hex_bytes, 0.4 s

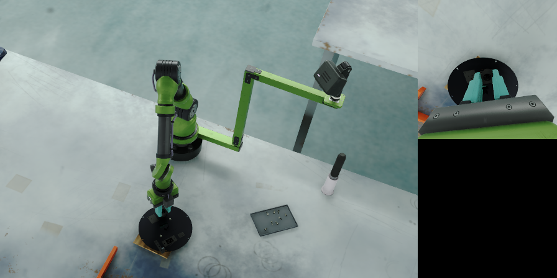R -23 1568 1041, 2 100 1, 83 -2 56, 25. Camera 2383, 6 75 66, 100 -9 0

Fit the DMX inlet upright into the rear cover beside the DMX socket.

7FF7FF81B80E804800C7A
